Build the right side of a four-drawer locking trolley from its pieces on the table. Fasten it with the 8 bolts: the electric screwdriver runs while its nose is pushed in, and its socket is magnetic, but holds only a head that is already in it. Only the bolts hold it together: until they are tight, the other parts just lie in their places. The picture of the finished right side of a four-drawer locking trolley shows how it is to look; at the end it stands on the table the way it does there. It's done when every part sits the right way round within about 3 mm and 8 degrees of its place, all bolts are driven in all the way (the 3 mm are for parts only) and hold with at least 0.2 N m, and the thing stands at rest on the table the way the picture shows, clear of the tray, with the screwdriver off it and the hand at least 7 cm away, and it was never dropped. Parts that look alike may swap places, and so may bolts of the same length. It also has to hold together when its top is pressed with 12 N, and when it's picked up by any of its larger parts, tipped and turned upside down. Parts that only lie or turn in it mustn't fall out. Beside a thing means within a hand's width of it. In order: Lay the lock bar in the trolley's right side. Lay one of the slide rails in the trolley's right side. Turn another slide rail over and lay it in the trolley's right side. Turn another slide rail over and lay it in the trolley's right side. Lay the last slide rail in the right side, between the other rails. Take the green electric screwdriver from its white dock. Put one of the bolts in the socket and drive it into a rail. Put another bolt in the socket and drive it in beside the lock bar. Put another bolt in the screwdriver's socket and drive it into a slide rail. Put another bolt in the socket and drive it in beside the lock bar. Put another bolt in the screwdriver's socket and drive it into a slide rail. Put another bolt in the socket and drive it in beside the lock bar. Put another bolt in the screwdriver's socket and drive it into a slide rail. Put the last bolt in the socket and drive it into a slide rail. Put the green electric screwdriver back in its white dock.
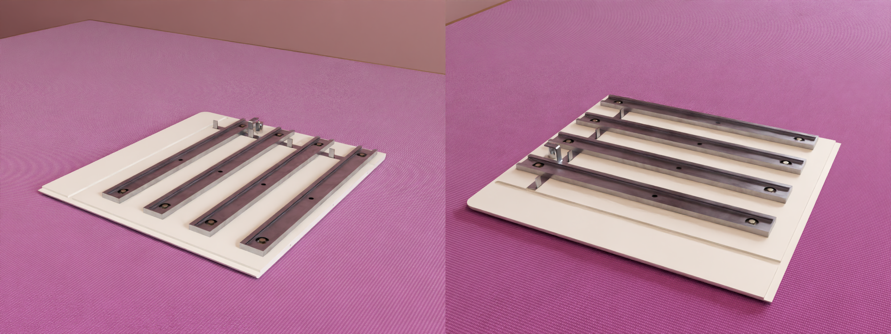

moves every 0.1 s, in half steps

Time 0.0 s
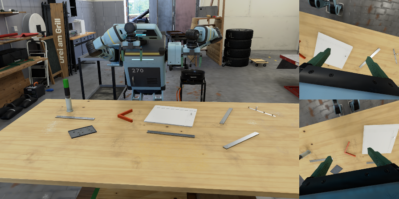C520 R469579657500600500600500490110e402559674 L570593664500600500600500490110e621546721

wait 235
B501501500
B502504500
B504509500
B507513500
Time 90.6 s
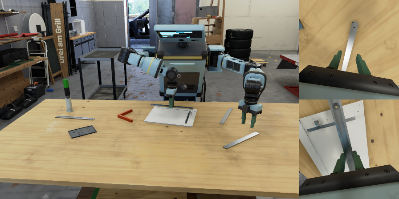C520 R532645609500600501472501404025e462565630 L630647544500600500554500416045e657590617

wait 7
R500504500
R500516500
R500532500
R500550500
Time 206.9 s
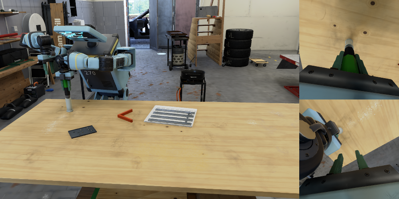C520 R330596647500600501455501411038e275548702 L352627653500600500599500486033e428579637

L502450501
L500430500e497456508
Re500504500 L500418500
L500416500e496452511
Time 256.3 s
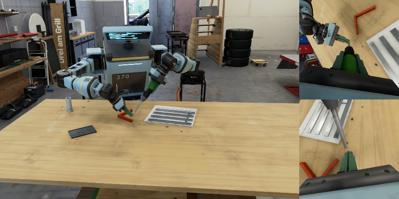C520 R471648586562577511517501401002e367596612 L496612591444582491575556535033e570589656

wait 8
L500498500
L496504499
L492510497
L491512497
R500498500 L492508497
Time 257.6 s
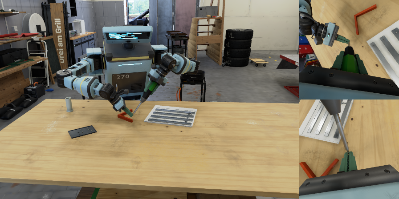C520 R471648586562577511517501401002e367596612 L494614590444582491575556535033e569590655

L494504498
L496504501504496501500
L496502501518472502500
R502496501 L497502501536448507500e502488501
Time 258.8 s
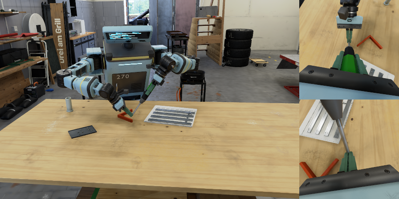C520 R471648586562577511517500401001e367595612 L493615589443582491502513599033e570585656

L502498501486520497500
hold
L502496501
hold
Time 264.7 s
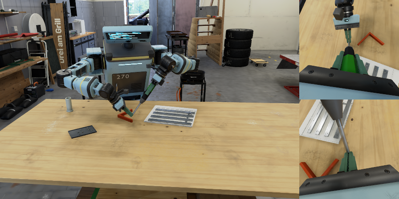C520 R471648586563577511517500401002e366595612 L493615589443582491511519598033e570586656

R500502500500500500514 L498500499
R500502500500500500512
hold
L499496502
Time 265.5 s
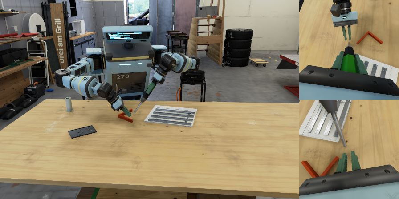C520 R467647585561578510513502401014e364595613 L495613592445583491514519597033e571585656

R429498485515524518500 L524488551492518482500
R408502479520536526500 L527498573489526477500
R395510479524546534500e462466518 L529504591489532471500e535476534
R387516476523552536500 L529506598490536469500
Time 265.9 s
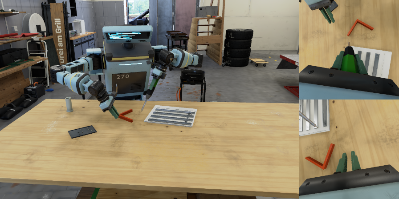C520 R446648581547588507482518403014e356589616 L501613608461592494537522590033e577581662

R386518474521556535500 L529506598491538467500
R385520471519558537500 L528508599495538466500
R385518471514558537500e477476515 L528508599497540467500
R386514474510560536500 L529508598498540470500
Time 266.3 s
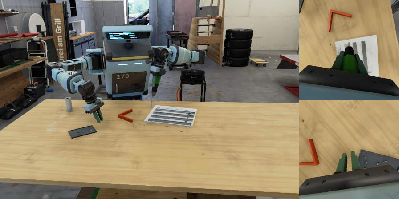C520 R421652574524597503438518423014e350585620 L507615630483599497566513574033e582577668

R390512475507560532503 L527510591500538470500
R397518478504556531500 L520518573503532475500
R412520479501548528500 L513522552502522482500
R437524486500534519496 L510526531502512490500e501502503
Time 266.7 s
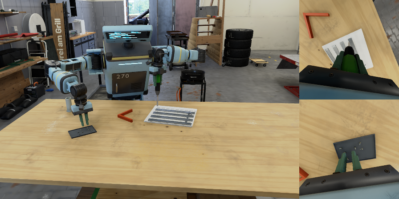C520 R401656570504600500411504454017e346583623 L511620644499600500581501559033e583575670

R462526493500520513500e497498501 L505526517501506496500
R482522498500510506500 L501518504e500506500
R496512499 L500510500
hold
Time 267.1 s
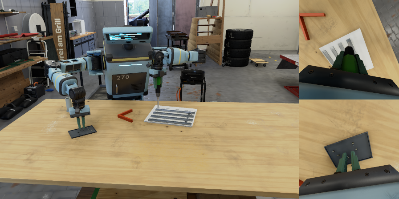C520 R397660569500600500408500460013e346583623 L512624645500600500582500558033e584576671

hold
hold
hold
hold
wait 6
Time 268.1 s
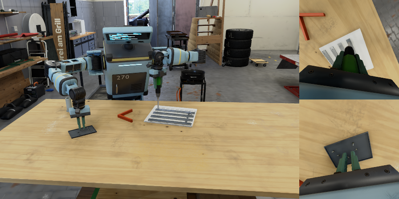C520 R397660569500600500408500460013e346583623 L512624645500600500582500558033e584577671

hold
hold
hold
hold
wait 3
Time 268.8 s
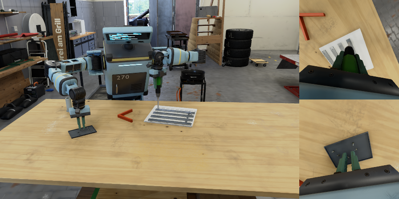C520 R397660569500600500408500460013e346583623 L512624645500600500582500558033e584577671

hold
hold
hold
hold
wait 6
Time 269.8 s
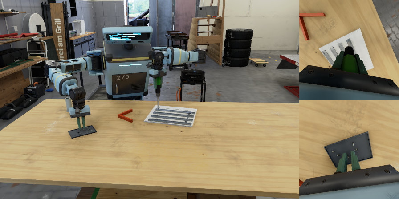C520 R397660569500600500408500460013e346583623 L512624645500600500582500558033e584577671

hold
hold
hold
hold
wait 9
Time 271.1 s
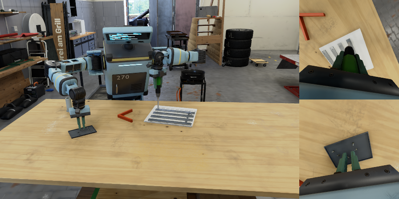C520 R397660569500600500408500460013e346583623 L512624645500600500582500558033e584577671

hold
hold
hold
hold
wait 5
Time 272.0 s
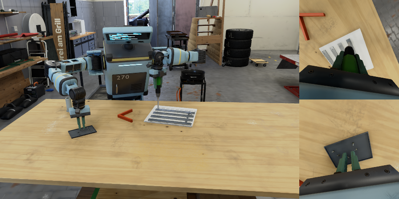C520 R397660569500600500408500460013e346583623 L512624645500600500582500558033e584577671

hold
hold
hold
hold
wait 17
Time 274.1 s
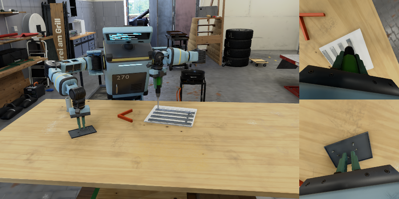C520 R397660569500600500408500460013e346583623 L512624645500600500582500558033e584577671

hold
R499500502500502500500
R499500502500508500500 L499500502
R497500501500516500500 L499504502
R496500501500532500500 L500508500
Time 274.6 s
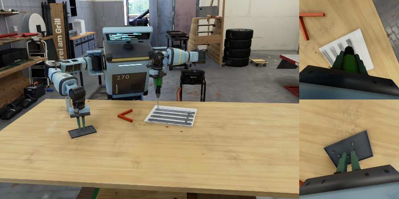C520 R397660569500600500406500466013e345584623 L512624645500600500582500558033e584577671

R494500500500546500500 L500510500
R492500497500558500500 L502508501
R492500497500568500500 L502504501
R492500499500570500500e499494502
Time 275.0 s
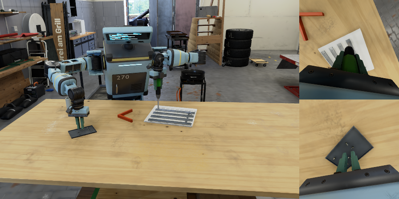C520 R395660569501600500401501514013e345584624 L512626645500600500582500558033e584578671

R492500499500568500500
R492500497500564500500
R494504500500554500500
R496500499500538500500 L500500500501500498500
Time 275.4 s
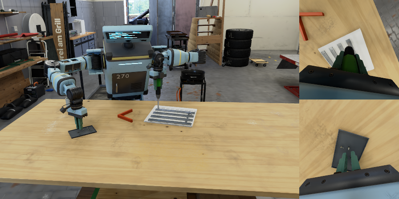C520 R394660569501600500416501555013e344583624 L512626645500600500582500558033e584577671

R498500499500524500500
L500500500
hold
hold
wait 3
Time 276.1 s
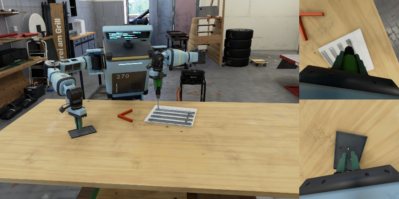C520 R393660569501600500420501560013e344584624 L512626645500600500582500558033e584577671

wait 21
R500502500500504500500
R501506498500512500500 L498500499
R501512498500522500500
R501518498500532500500 L496500499
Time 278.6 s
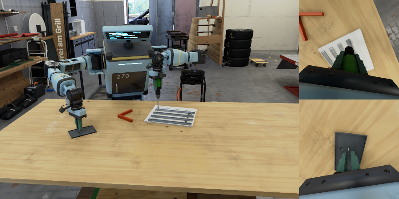C520 R393662569500600500426501567013e344584624 L512626645501600500582499558033e584577670

R503520499500536500500 L496502499
R503518499500524500500 L500506500
R500516500500512500500 L502508501
R498512499 L502510501
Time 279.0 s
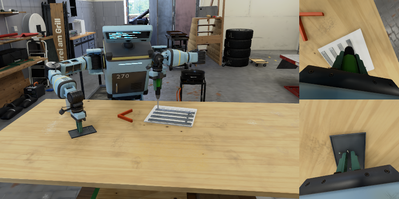C520 R394666568500600500440500580013e345586623 L511627645501600500582499558033e584577670

R500506500 L502510501
R500502500 L502510501
hold
L500510500
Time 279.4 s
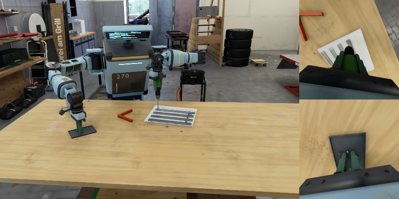C520 R394666568500600500440501580013e345586623 L511627645501600500582499558033e584578670

hold
L503512499
hold
hold
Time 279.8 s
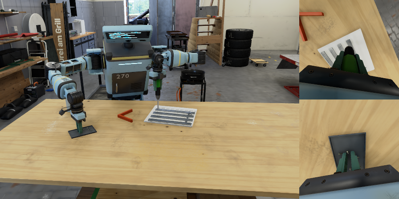C520 R393666568500600500440501580013e345586623 L511628645500600500582499558033e584578671

L500512500
L500514500
hold
L502514501
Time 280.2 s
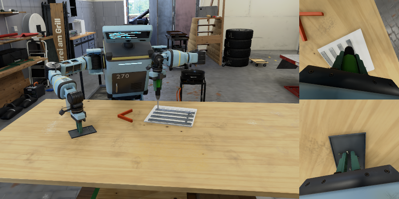C520 R393666568501600500440501580013e345586623 L511628645501600500582499558033e584578670

hold
hold
hold
hold
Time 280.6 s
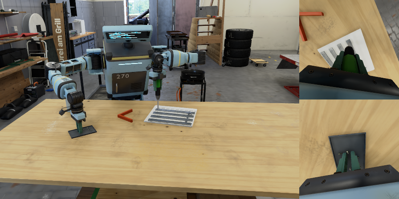C520 R393666568500600500440501580013e345586623 L511628645501600500582499558033e584578670

hold
hold
hold
hold
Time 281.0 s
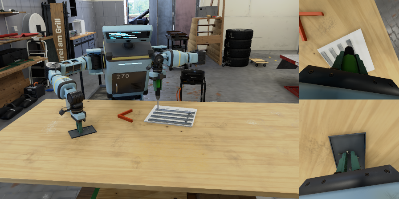C520 R393666568500600500440501580013e345586623 L511628645501600500582499558033e584578670

hold
hold
hold
hold
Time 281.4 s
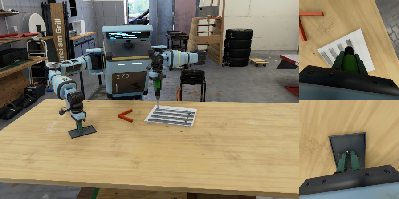C520 R393666568500600500440501580013e345586623 L511628645501600500582499558033e584578670

hold
hold
hold
hold
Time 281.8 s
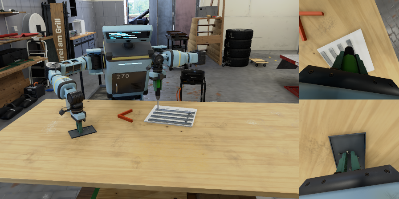C520 R393666568500600500440501580013e345586623 L511628645501600500581499558033e584578670

hold
hold
hold
hold
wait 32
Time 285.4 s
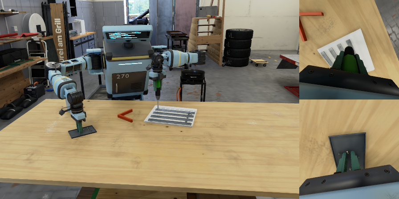C520 R393666568500600500440501580013e345586623 L511628645501600500582499558033e584578670

hold
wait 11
R500502500500500500494
hold
hold
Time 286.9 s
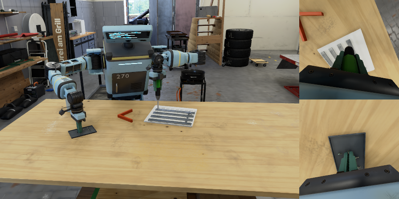C520 R393666569500600500440501580004e345586624 L511628645501600500582499558033e584578670

hold
R501502498500500500495
hold
R501498498 L500506500
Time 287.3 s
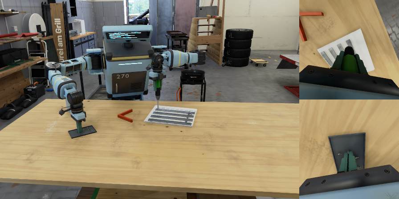C520 R393666569500600500440501580002e345586624 L511628645501600500582499558033e584578670

R501486498 L500498500
R501476498 L501482498
R501472498 L500462494499500502500
R500476500 L500444481498500506500
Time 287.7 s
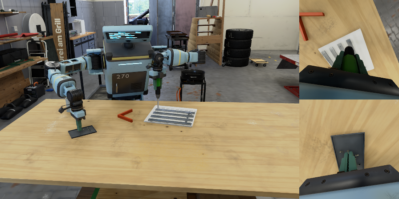C520 R394662568500600499440501580002e345585624 L511624644500600500582500558033e584576670

L497440461497500514500
L495444438497500520500
R500500500 L491450418496500528500
L490454403495500532500e496506492
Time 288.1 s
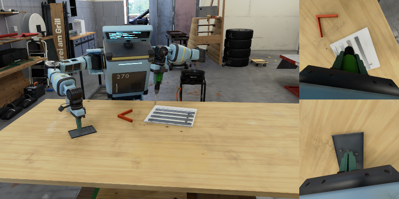C520 R393661568500600500440501580002e344584624 L510613632485599498581513558033e584575671

L492458397492500533500
L491458397492500533500
L489458396494500534500
L489458400493500531500e475508470
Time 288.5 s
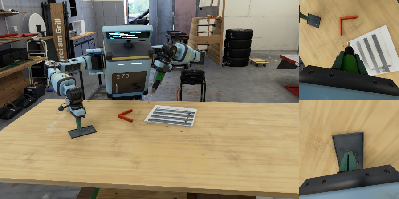C520 R393660568500600500440501580002e344584624 L508605612464593495576532557033e580578666

Re503496499 L489462413494500530500
L491466431494500523500e475506474
Re503490497 L492472450494500517500
L497494473498498510500
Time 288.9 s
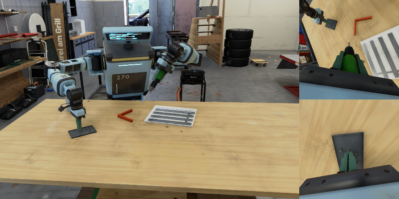C520 R393661569500600500440500580002e344584624 L506598594446584492567549555033e575579660

L498486489
hold
hold
hold
hold
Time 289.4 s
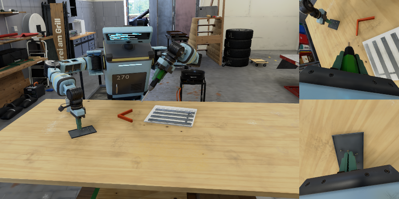C520 R393660568500600500440501580002e344583624 L506596593444582491566551555033e574579660

hold
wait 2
R506498502501494498500 L496504499
R515494505501484496500 L491512497
R533488508501468492500 L480526497
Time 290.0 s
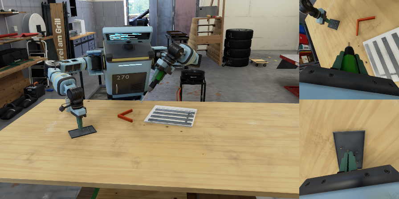C520 R396660569502600500433501575002e345583624 L505598592444582491566551555033e574580659

R552480510498450487500 L474536497
R563474514497436484500 L469544497
R570470517496428482500 L467544497
R574468518493424478500 L472536496
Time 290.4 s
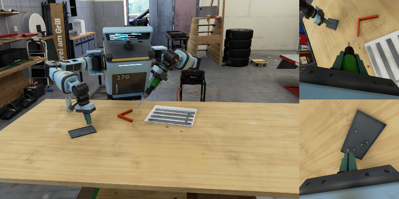C520 R410654572515599502407513534002e346583623 L498608591444582491566551555033e572584657

R574466518489424477500e511494493 L482526496
R574466518487424476500 L491516497
R577466517485424477500 L492510497
R576478519483424477500
